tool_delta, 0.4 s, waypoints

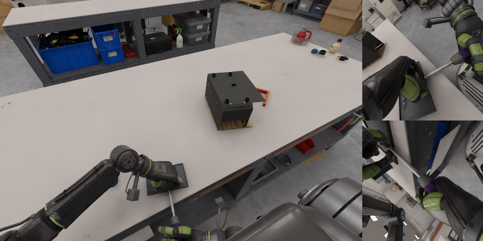R -69 571 92, -91 -40 -10, -41 89 19, 0, tips 35 64 103, 20 39 66, 5 37 67, -9 32 64, -23 34 64. L -44 604 241, 6 99 -11, -98 3 -22, 4, tips 19 -33 106, 18 -61 108, 6 -44 64, -10 -43 57, -22 -42 52. Base. Head -26 46. Camera 606, 0 72 69, 100 0 0

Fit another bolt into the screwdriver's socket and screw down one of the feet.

R498498500500500500500t499501500i500508491m500509490r499510487l500506480 L498500482500500500504t499502500i499500499m500500510r500503508l501502507 B500500500 E501500
